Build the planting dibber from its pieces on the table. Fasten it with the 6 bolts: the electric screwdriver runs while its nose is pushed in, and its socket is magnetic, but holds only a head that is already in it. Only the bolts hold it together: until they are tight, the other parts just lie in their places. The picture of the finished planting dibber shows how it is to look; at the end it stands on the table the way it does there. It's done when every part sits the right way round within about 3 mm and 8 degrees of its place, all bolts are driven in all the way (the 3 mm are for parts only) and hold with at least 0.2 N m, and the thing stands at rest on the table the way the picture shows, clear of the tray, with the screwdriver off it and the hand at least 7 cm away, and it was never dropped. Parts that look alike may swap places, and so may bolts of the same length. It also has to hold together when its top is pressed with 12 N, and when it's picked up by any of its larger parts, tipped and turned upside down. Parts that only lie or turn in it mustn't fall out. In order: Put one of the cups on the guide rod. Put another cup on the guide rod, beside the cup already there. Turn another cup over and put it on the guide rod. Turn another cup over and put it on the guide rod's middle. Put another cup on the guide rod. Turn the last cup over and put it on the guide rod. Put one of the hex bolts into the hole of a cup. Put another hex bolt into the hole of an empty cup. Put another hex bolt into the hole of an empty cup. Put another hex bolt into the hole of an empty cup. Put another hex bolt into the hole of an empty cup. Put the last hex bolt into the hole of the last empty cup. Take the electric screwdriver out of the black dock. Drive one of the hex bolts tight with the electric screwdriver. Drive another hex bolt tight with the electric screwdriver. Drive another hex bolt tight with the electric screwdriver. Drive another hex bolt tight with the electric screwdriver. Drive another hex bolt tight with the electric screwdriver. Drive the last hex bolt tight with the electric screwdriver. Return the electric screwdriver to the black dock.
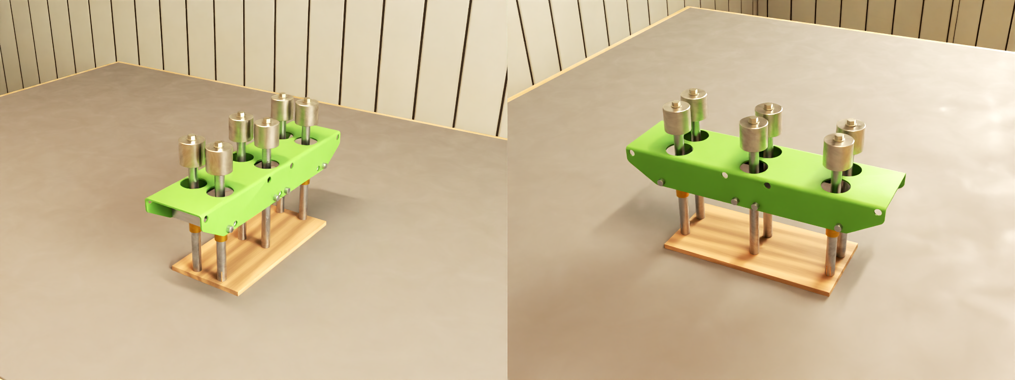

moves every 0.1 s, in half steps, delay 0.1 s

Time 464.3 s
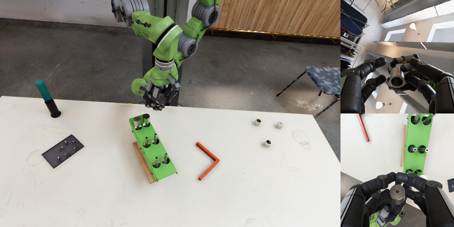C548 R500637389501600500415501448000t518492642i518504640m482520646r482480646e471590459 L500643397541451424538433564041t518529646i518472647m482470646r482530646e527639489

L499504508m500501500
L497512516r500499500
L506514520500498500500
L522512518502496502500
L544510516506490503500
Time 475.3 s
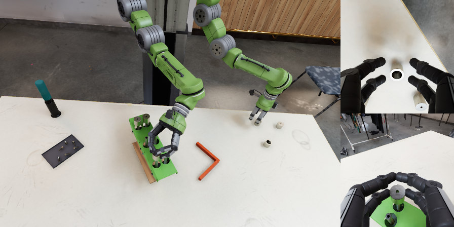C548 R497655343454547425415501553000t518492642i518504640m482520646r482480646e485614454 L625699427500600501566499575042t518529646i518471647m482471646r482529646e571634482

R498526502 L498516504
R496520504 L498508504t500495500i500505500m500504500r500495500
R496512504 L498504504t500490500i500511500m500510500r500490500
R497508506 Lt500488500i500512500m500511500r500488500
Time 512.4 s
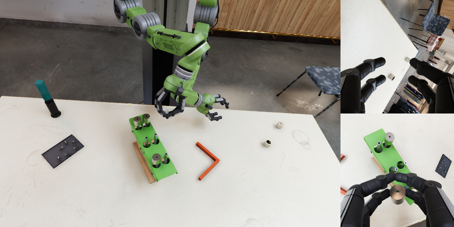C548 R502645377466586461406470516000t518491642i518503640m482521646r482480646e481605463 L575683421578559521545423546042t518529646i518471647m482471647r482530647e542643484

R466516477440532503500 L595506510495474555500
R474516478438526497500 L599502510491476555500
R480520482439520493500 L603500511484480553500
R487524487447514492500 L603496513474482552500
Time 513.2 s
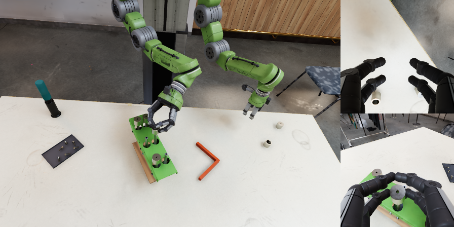C548 R495653369453550427415499553000t518491642i518503640m482521646r482480646e476625474 L617686426508599511567486573042t518529646i518471647m482471647r482530647e565639481

L561500511483496509500
L543502506
L529502506498500500500
R498498502
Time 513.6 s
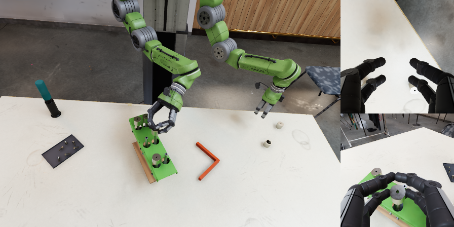C548 R495654369453549427415499553000t518491642i518503640m482521646r482480646e476626474 L629687427500600501566499575042t518529646i518471647m482471647r482530647e574637481

hold
hold
hold
hold
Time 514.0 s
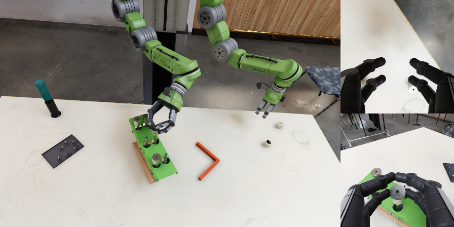C548 R495654369453549427415499553000t518491642i518503640m482521646r482480646e476626474 L630687428500600501566499575042t518529646i518471647m482471647r482530647e575636480

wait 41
R498500502
R498506502
R498512502
R496522502
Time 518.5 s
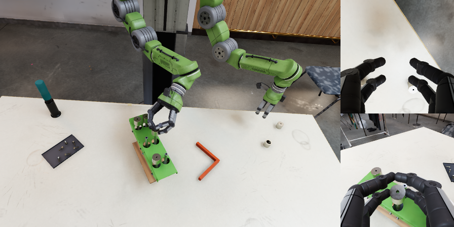C548 R495655369453549427415499553000t518491642i518503640m482521646r482480646e476626474 L630687428500600501566499575042t518529646i518471647m482471647r482530647e575636480

R496526502
R498524504
R498520504
R498516502
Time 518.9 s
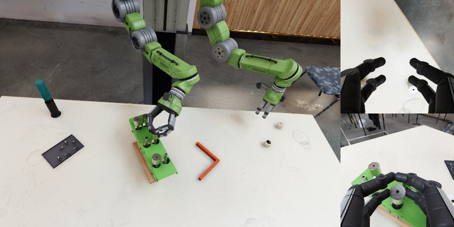C548 R495660369453549427415499553000t518491642i518503640m482521646r482480646e476627474 L630687427500600501566499575042t518529646i518471647m482471647r482530647e575636480

R498510502
hold
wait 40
R500498502
R500496500
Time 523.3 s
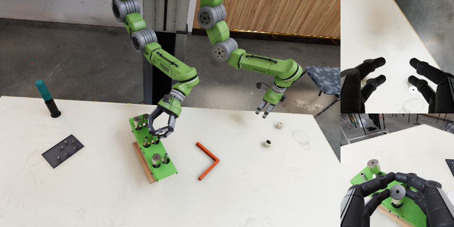C548 R495663369453549427415499553000t518491642i518503640m482521646r482480646e476628475 L630687428500600501566499575042t518529646i518471647m482471647r482530647e575636480

R500494500
R498496502
hold
R496500504
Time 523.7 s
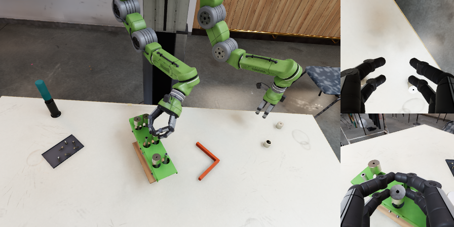C548 R495662369453549427415499553000t518491642i518503640m482521646r482480646e476628474 L630687427500600502566499575042t518529646i518471647m482471647r482530647e575636480

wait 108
Rt500504499i500495498m500476490r500524490
Rt500497501i500504502m500485494r500515494
Rt500486504i500518506m500500499r500500499
Rt500481504i500525506m500508500r500491500
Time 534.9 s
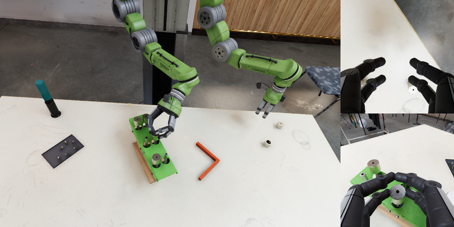C548 R495662369453549427415499553000t518490642i518503640m482521646r482480646e476628474 L630687428500600501566499575042t518529646i518471647m482471647r482530647e575636480

Rt500484503m500509500r500490500
Ri500513502m500508501r500491501
R498500502i500505501m500503501r500496501
Rr500499500
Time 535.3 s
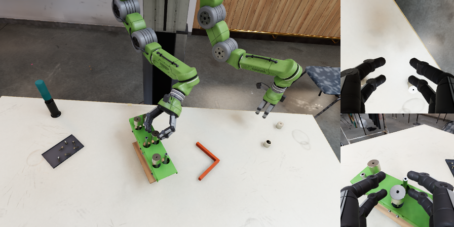C548 R495662369453549427415499553039t518472646i518527646m482529646r482471646e476628474 L630687428500600501566499575042t518529646i518471647m482471647r482530647e575636480

R498496504m500499500r500501500
R503486508
R507476513
R510466519
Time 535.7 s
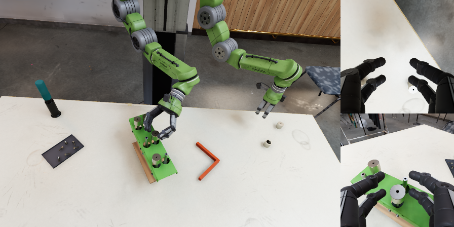C548 R495661369453549427415500553042t518471646i518529647m482529647r482471647e476628475 L630687427500600502566499575042t518529646i518471647m482471647r482530647e575636480

R508460525
R501458532
R487458535
R469462537
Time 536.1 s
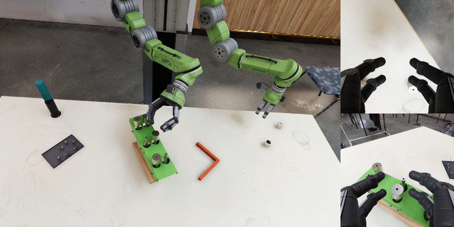C548 R497654374454549426415500553042t518471646i518529647m482529647r482471647e476627478 L630687428500600502566499575042t518529646i518471647m482471647r482530647e575636480

R451468536
R431478536502502498500
R417488535505506490500
R406496534512514473500
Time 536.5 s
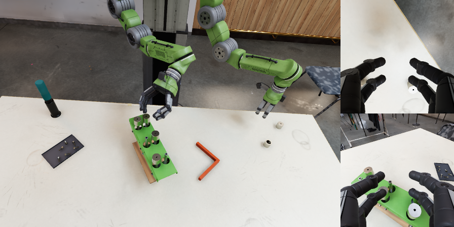C548 R488647382454550427415500553042t518471646i518529647m482529647r482471647e468629485 L630687428500600502566499575042t518529646i518471647m482471647r482530647e575636480

R400500532519522458500
R396504529522526454500
R396508525524528454500
R397510521524530454500
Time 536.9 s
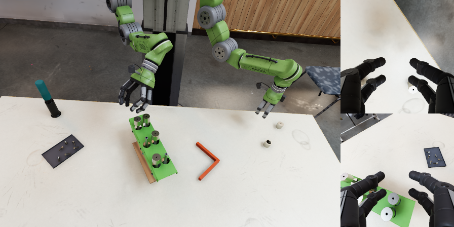C548 R468648389461569439425514564042t518471646i518529647m482529647r482471647e458629491 L630687428500600501566499575042t518529646i518471647m482471647r482530647e575636480

R399512520526532456500
R397512517529534459500
R397514515531534463500
R395516515531536465500
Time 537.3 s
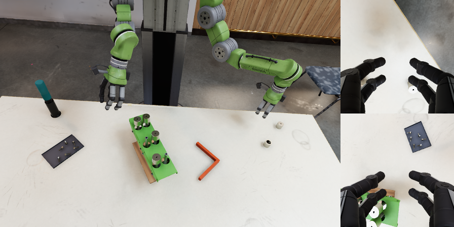C548 R447651393477589462448522582042t518471646i518529647m482529647r482471647e452626486 L630687428500600501566499575042t518529646i518471647m482471647r482530647e575636480

R395516515533538467500
R397518515534536471500
R397522517530532475500
R399524520521522486500
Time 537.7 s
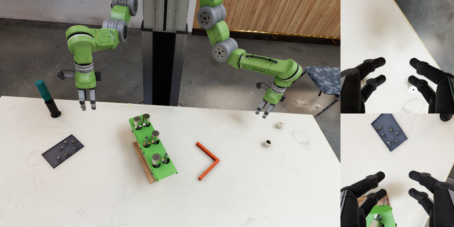C548 R425655397494599489476509597042t518471646i518529647m482529647r482471647e443618475 L630687428500600501566499575042t518529646i518471647m482471647r482530647e575636480

R400522522509510493500
R402520522
R407516522500500502500
R421510519 L500498502
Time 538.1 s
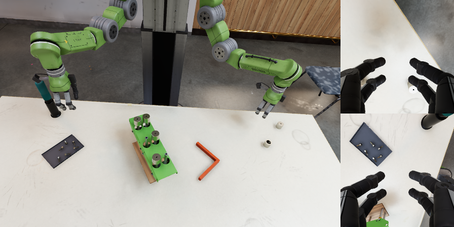C548 R404660401501600499486501599042t518471646i518529647m482529647r482471647e433615470 L630687427500600501566499575042t518529646i518471647m482471647r482530647e575636480

R435506517
R453500514
R471498510
hold
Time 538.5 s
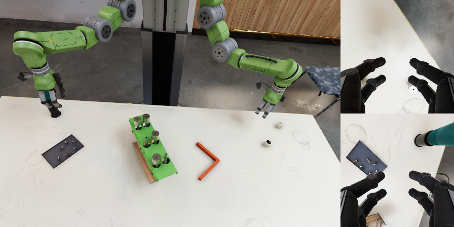C548 R390662405501600499486501599042t518471646i518529647m482529647r482471647e427615470 L630687427500600501566499575042t518529646i518471647m482471647r482530647e575636480

hold
R500498502
hold
hold
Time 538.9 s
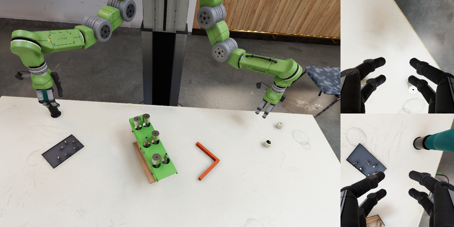C548 R388661405500600499486501599042t518471646i518529647m482529647r482471647e427614470 L630687428500600501566499575042t518529646i518471647m482471647r482530647e575636480

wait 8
B502500500
B509500500
B520499500
B532498500
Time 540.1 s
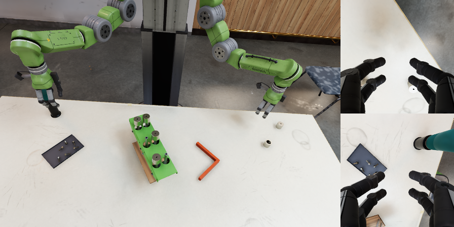C548 R388661404500600499486501599042t518471646i518529647m482529647r482471647e427614468 L630687427500600501566499575042t518529646i518471647m482471647r482530647e575636479

L499502492500500500500 B541497500
B546497500
B546497500
B542497500
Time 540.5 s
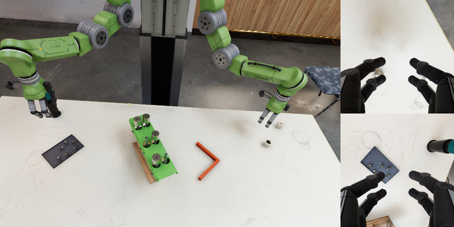C548 R387661387500600499486501599042t518471646i518529647m482529647r482471647e425614452 L629687410500600501566499575042t518529646i518471647m482471647r482530647e574636463

B533497500
B521498500
B509500500
hold
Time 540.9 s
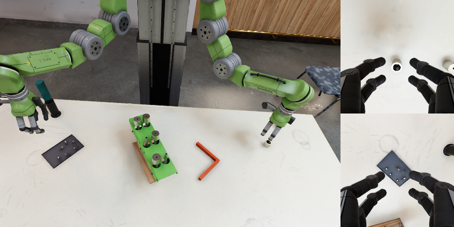C548 R386662372500600500486500599042t518471646i518529647m482529647r482471647e424615438 L627687395500600502566499575042t518529646i518471647m482471647r482530647e572636449

L500498506
hold
hold
hold
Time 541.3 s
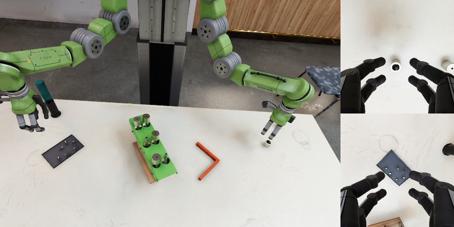C548 R386661374500600499486501599042t518471646i518529647m482529647r482471647e424615438 L628687396500600501566500575042t518529646i518471647m482471647r482530647e572636448

hold
hold
hold
hold
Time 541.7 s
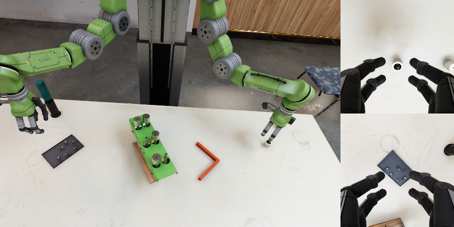C548 R386662372500600499486501599042t518471646i518529647m482529647r482471647e424614437 L627687395500600501566499575042t518529646i518471647m482471647r482530647e572636448

hold
hold
hold
hold
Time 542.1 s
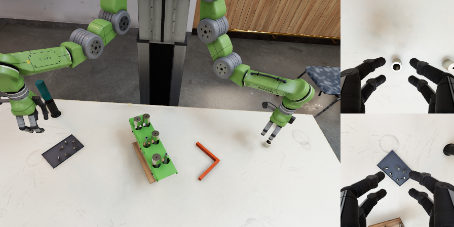C548 R386661373500600499486501599042t518471646i518529647m482529647r482471647e424614437 L627687395500600501566499575042t518529646i518471647m482471647r482530647e572636448

hold
hold
hold
hold
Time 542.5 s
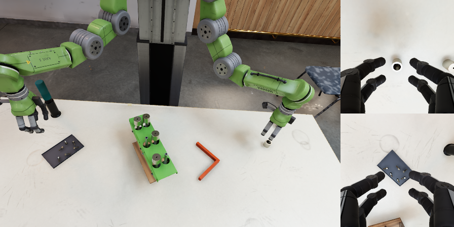C548 R386662372500600499486501599042t518471646i518529647m482529647r482471647e424614437 L627687395500600501566499575042t518529646i518471647m482471647r482530647e572636448

hold
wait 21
L502498506
L509500513
L520500524
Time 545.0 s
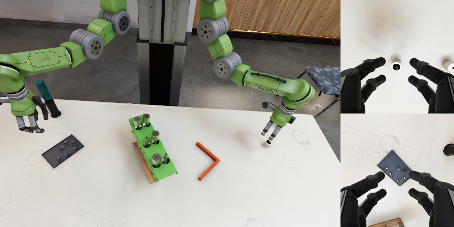C548 R386662372500600499486501599042t518471646i518529647m482529647r482471647e424614437 L628687396500600501566499575042t518529646i518471647m482471647r482530647e572636448

L529502534
L542506547
L551510560
L558510569
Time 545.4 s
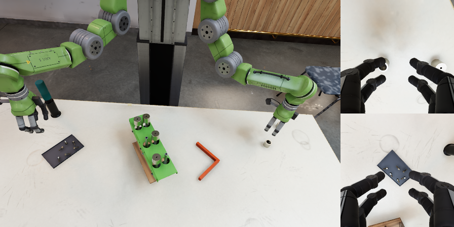C548 R386662372500600499486501599042t518471646i518529647m482529647r482471647e424614437 L635688404500600501566499575042t518529646i518471647m482471647r482530647e574637450

L562510573
L560510567
L551510560
L538514547
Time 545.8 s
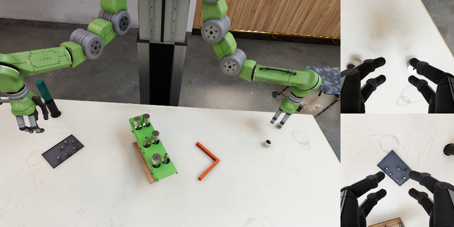C548 R386661373500600499486501599042t518471646i518529647m482529647r482471647e424614437 L648691418499600501566500575042t518529646i518471647m482471647r482530647e580636454

L527518534
L516520521
L505518510
L498514504
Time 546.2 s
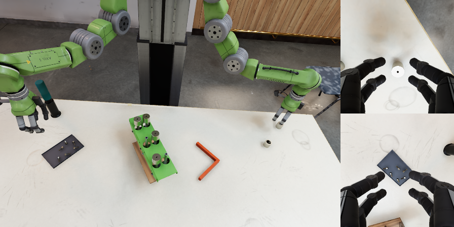C548 R386661372500600499486501599042t518471646i518529647m482529647r482471647e424614437 L653695424499600501566500575042t518529646i518471647m482471647r482530647e583635456

hold
hold
hold
hold
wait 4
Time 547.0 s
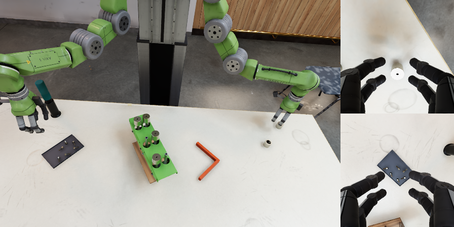C548 R386661372500600499486501599042t518471646i518529647m482529647r482471647e424614437 L653696424500600501566499575042t518529646i518471647m482471647r482530647e583636457

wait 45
L498500502
L500508500
L502516500
L500524500498498500500
L500526502
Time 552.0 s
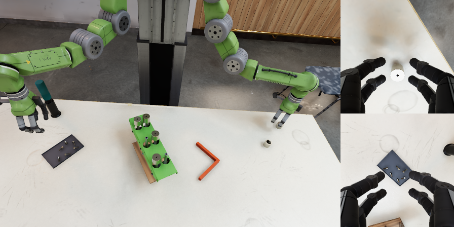C548 R386661372500600499486501599042t518471646i518529647m482529647r482471647e424614437 L654699424500600501566500575042t518529646i518471647m482471647r482530647e583636456

L500520504
L500514502t500497500i500504500m500504500r500496500
L498508502t500491500i500509500m500509500r500490500
Lt500489500i500512500m500512500r500488500
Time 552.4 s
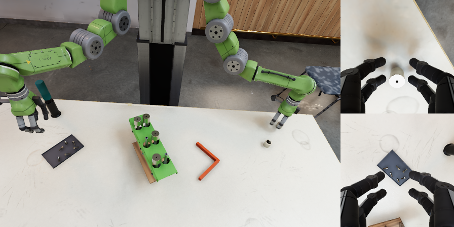C548 R386661372500600499486501599042t518471646i518529647m482529647r482471647e424614437 L654703424500600500565500576039t518527646i518473647m482472647r482528647e583636457

Lt500488500i500512500m500512500r500488500
L500498502t500498499i500504498m500504498r500495498
Lt500496497i500509496m500512495r500487495
Lt500491495i500516492m500521490r500478490
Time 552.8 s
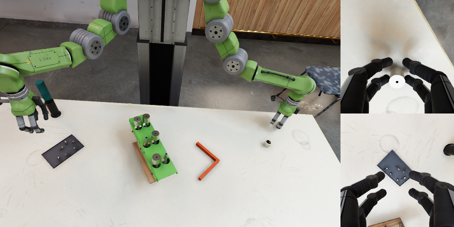C548 R386661372500600499486501599042t518471646i518529647m482529647r482471647e424614437 L654703424500600500565500576017t518517646i518484646m482479647r482521647e583636457

Lt500487494i500519491m500526489r500474488
Lt500491496m500525489
Lt500496498i500506497r500475489
hold
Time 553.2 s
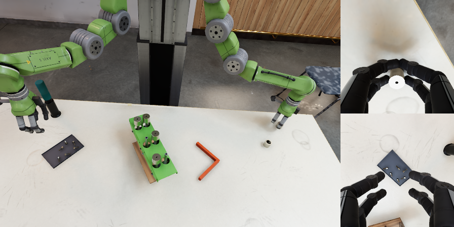C548 R386661372500600499486501599042t518471646i518529647m482529647r482471647e424614437 L654704424500600500565500576000t518509642i518497640m482480646r482520646e583636457

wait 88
L498494500
L500484500
L496474498
L484468495
